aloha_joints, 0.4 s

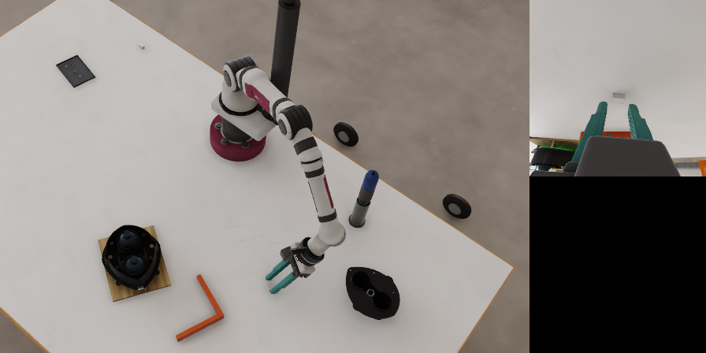R joints -66 62 71 -59 70 -75, 318 385 30, 47 -31 -83, 55 84 0, 29. Camera 989 764 1655, -47 -31 -83, -63 78 6
[-1.152, 1.088, 1.245, -1.032, 1.226, -1.311, 0.36]

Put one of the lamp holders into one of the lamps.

[-1.193, 1.142, 1.205, -1.144, 1.312, -1.257, 0.38]
